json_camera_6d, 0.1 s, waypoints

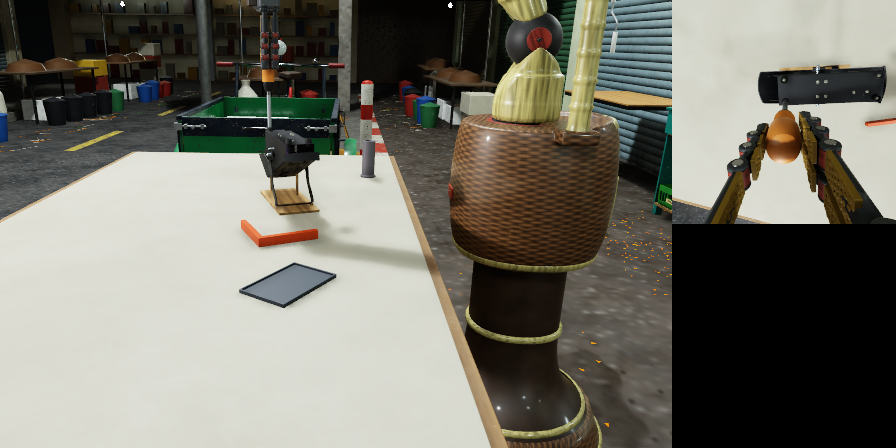R -174 -417 1406, -2 94 34, 32 33 -89, 36. Base. Camera 400, 1 -95 -31
{"arm": {"position": [-0.174, -0.417, 1.406], "rotation": [0.946, -0.096, 0.310, 0.324, 0.325, -0.888], "gripper": 0.036}, "base": [0.000, 0.000, 0.000]}

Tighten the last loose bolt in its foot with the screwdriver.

{"arm": {"position": [-0.174, -0.414, 1.407], "rotation": [0.943, -0.092, 0.320, 0.333, 0.318, -0.888], "gripper": 0.020}, "base": [0.000, -0.001, 0.000]}
